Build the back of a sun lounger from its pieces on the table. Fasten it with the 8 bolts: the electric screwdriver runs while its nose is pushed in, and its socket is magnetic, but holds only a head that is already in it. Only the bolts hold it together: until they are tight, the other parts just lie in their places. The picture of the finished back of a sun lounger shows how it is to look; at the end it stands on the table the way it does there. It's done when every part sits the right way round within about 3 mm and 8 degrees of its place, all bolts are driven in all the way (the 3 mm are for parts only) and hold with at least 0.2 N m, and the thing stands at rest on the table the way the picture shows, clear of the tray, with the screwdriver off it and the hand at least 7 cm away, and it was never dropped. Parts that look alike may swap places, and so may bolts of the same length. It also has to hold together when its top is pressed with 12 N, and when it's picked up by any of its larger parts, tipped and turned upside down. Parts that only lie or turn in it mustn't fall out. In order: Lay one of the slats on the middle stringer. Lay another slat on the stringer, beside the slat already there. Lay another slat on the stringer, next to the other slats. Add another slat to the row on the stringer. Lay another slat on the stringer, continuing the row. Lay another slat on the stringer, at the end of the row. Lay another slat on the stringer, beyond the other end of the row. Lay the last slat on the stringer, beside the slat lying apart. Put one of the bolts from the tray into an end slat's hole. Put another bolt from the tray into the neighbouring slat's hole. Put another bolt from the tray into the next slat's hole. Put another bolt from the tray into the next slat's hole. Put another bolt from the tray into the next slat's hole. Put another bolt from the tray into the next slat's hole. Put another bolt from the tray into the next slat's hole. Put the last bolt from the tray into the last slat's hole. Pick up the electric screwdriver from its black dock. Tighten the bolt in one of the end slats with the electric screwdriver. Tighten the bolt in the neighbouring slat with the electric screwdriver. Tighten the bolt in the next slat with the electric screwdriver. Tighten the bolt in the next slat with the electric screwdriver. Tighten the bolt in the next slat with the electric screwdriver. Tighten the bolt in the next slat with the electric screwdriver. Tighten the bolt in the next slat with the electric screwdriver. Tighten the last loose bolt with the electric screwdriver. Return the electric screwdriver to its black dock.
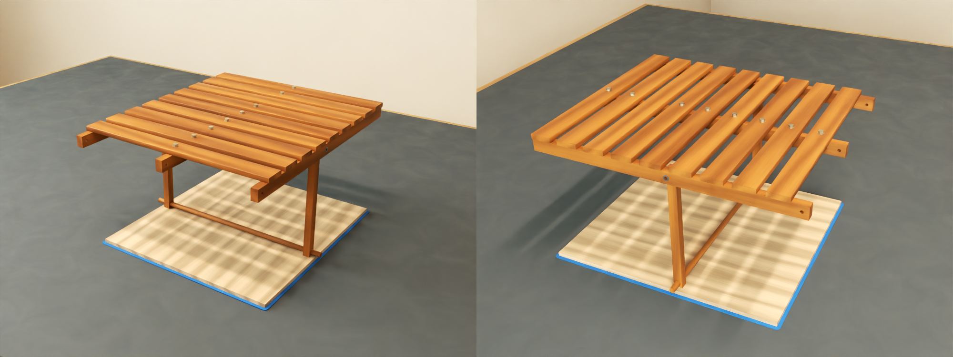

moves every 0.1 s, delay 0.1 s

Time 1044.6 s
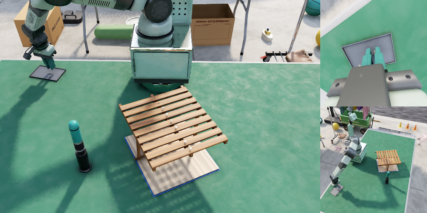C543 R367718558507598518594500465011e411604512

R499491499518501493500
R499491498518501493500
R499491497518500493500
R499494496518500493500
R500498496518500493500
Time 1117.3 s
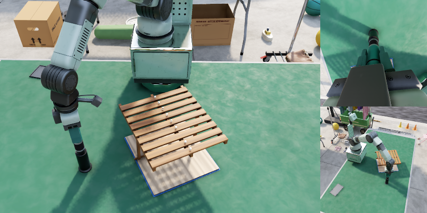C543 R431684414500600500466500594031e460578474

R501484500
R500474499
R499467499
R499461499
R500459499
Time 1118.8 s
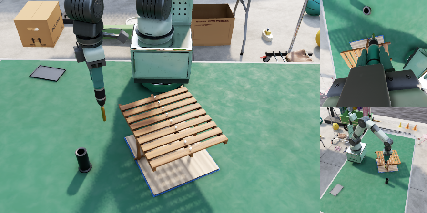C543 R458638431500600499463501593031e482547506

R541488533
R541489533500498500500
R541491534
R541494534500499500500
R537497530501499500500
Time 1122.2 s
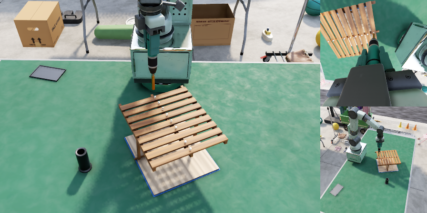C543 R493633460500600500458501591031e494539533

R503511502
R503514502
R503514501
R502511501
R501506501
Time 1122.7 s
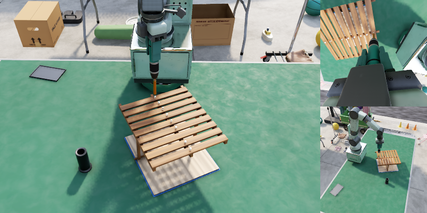C543 R494640460500600500458500591031e494540531

R500502500
hold
R500500500
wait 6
R500500500
R500503500
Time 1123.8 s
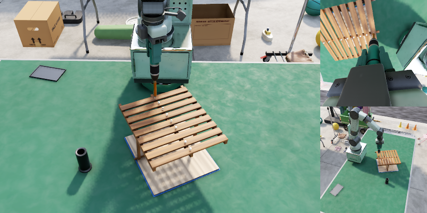C543 R494641460500600500458500591031e494540530

R500506500
R500506500
R500506500
R501506500
R501505500
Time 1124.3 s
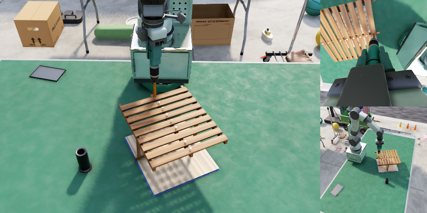C543 R494643460500600500458500591031e494540529

hold
R501505500
hold
hold
R500505501
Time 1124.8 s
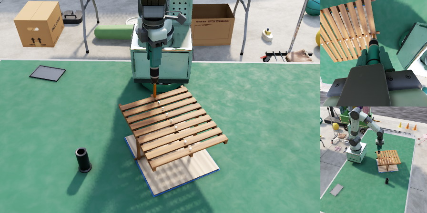C543 R494644460499600500459500591031e494540528

R500506501
hold
hold
hold
hold
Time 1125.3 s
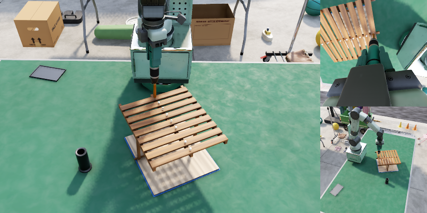C543 R494644460500600500458500591031e494540528

R501506500
hold
hold
hold
hold
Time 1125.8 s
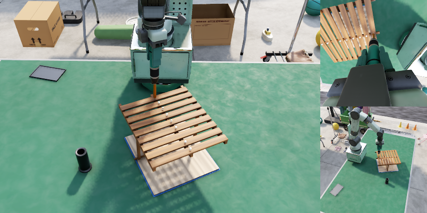C543 R494644460500600500458500591031e494540528

hold
hold
R501506501
hold
hold
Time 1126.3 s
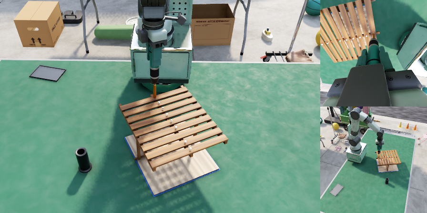C543 R494644460499600500459500591031e494540528

R500506500
hold
hold
hold
hold
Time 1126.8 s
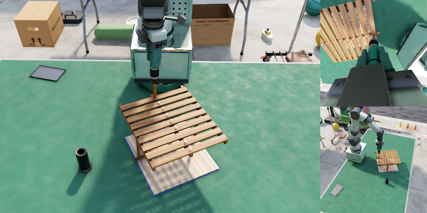C543 R494645460500600500458500591031e494540528

R501506501
hold
hold
hold
hold
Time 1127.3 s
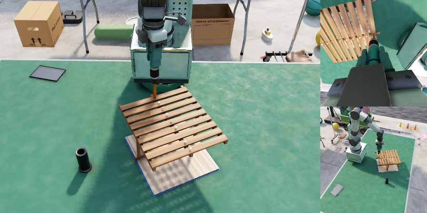C543 R494645460500600500458500591031e494540528

R500506500
hold
hold
R501506501
hold
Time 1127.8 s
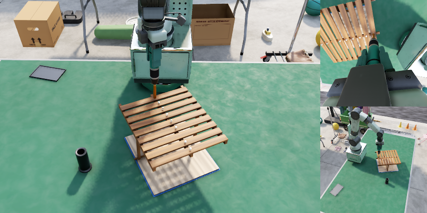C543 R494645460500600500458500591031e494540527

hold
hold
hold
hold
hold
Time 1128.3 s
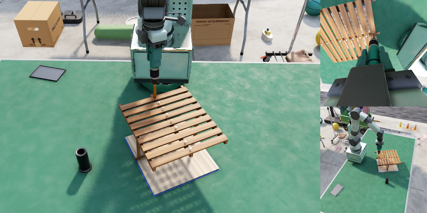C543 R494645460500600500458500591031e494540528

hold
hold
hold
hold
hold
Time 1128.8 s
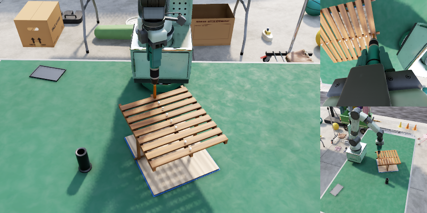C543 R494645460500600500458500591031e494540528

hold
hold
hold
hold
hold
hold
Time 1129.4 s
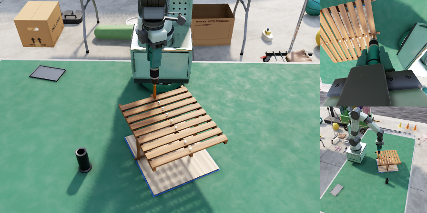C543 R494645460500600500458500591031e494540528

hold
hold
hold
hold
hold
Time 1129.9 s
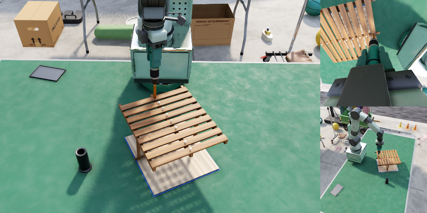C543 R494645460500600500458500591031e494540528

hold
hold
hold
hold
R501504500
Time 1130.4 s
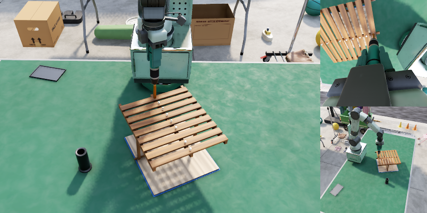C543 R494645460500600500458500591031e494540528

R500501500
R500497501
R500492501
R501489498500500500500
R503485494
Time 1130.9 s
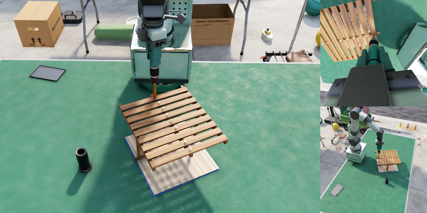C543 R494642460500600500458500591031e494540529

R505488488
R507492484
R506497484
R505500486
R504502492
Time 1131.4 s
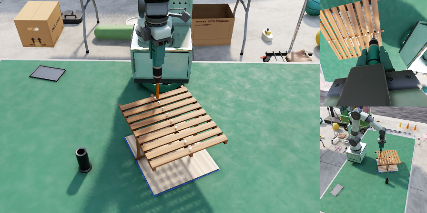C543 R497639454500600500458500591031e494541525

R503502497
hold
R500500500
hold
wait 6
R500501500
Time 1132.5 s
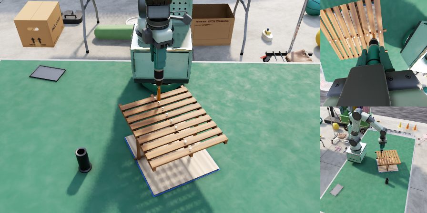C543 R498640452500600500458500591031e494541523

R500504501
R500506501
R500506501
R500506500
R500507500
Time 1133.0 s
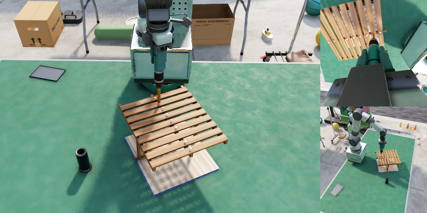C543 R498643453500600500458500591031e494541522

R501507500
hold
hold
hold
R500505500
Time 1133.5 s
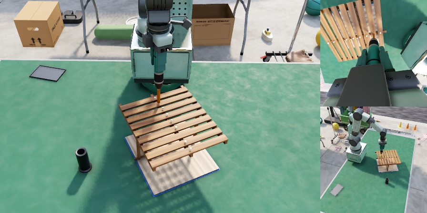C543 R498644453499600500458500591031e494541521

R500506500
hold
hold
hold
hold
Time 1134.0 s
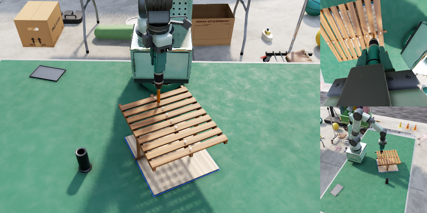C543 R498644452499600500458500591031e493541521

hold
hold
R501506500
hold
hold
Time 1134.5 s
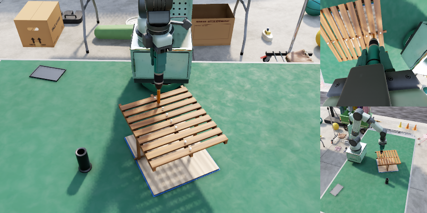C543 R498644452499600500458499591031e493541521

hold
hold
hold
hold
hold
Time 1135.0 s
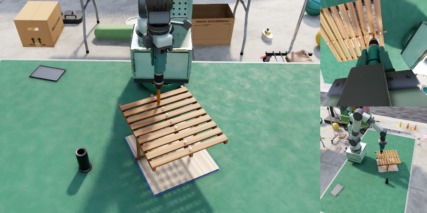C543 R498644452499600500458499591031e493542521

R500506500
hold
hold
hold
hold
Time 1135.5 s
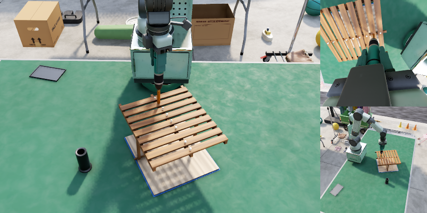C543 R498644452499600500458499591031e493542520

hold
hold
R501506500
hold
hold
